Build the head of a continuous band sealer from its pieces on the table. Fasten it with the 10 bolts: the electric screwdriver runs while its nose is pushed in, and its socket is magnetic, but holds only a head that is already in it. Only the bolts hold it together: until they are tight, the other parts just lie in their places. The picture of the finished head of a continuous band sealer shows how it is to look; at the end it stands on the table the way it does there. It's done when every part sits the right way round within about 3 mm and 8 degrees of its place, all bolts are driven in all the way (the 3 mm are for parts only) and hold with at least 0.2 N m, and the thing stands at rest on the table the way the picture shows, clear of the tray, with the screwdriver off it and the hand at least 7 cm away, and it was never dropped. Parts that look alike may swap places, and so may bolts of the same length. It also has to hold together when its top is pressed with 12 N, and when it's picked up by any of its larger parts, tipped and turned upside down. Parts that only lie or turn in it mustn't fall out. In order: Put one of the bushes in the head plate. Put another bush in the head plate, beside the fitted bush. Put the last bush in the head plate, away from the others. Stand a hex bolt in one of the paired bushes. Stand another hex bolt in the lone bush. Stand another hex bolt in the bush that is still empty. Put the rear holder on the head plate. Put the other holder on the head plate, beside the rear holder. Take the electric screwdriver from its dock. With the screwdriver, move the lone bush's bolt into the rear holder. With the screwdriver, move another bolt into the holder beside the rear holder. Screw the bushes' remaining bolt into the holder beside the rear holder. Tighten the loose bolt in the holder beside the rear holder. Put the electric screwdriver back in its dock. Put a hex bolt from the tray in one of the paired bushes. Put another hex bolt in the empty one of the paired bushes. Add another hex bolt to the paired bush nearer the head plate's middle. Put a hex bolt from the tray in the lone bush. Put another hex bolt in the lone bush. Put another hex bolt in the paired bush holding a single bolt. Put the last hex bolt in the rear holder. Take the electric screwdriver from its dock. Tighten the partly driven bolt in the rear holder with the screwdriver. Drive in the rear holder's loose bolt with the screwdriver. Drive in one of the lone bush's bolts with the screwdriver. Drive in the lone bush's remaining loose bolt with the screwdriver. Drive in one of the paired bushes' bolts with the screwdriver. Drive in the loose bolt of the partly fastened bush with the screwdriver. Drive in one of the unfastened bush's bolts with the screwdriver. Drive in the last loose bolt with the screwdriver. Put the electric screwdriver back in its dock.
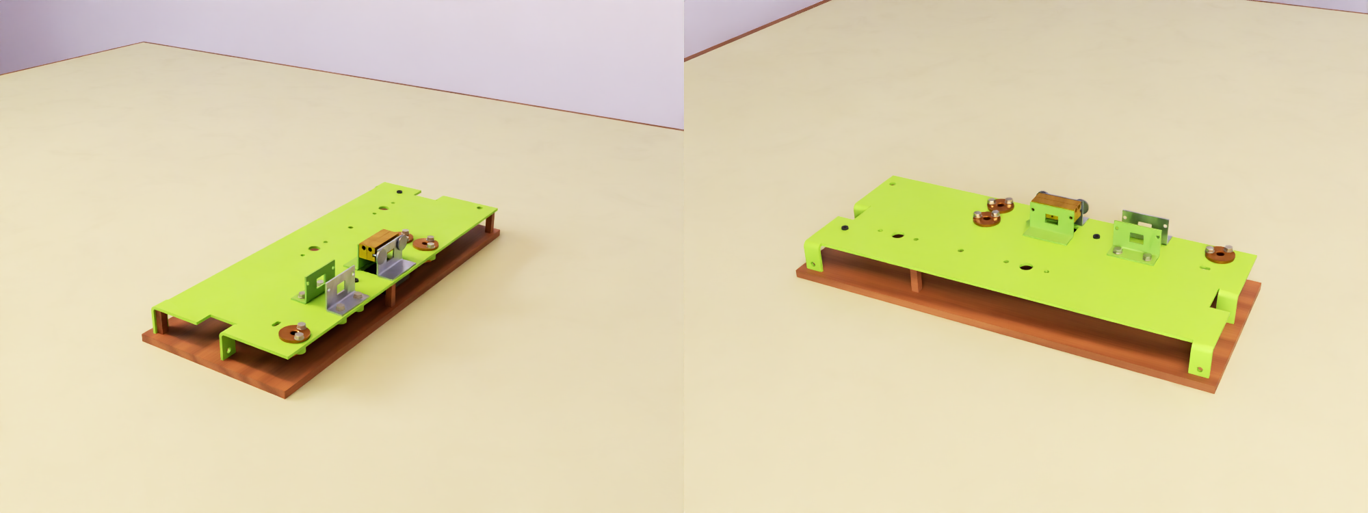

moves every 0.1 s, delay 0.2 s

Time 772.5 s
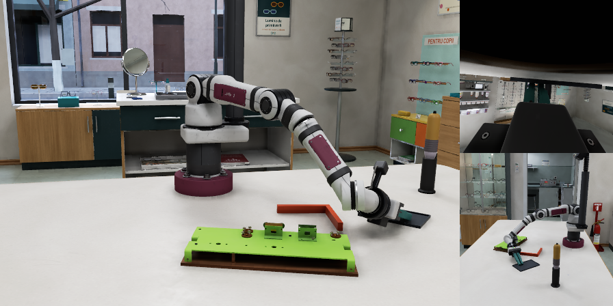C511 R606592517568539562433500574007

R499496500499499500500
R498495499497499501500
R497493498495498503500
R495492496489495505500
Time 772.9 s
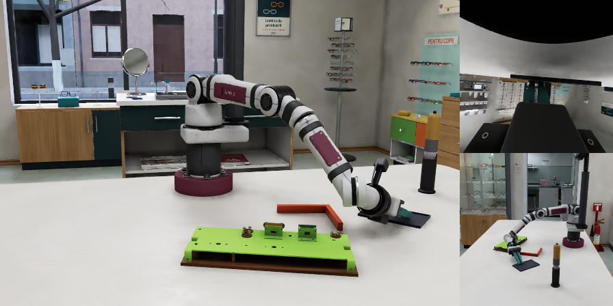C511 R606590516567541561432502574007

R490492493481492508500
R486494489474489510500
R484495486472487510500
R484495485471486510500
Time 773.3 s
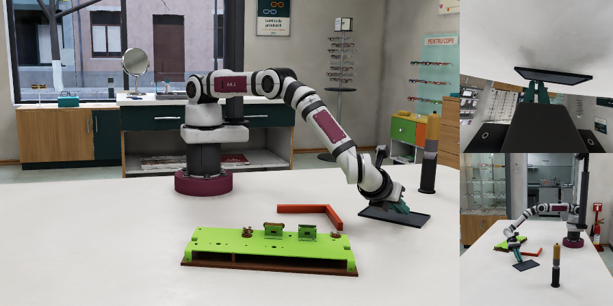C511 R602587513557562555425512565007

R484495485471485510500
R484495485470484510500
R484495485471483510500
R484494485471483509500
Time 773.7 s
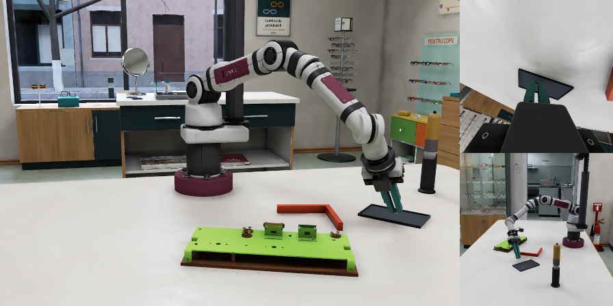C511 R596585507538586533411523540007

R484494484472482509500
R485493484473480508500
R485493483474479508500
R484492482475478508500
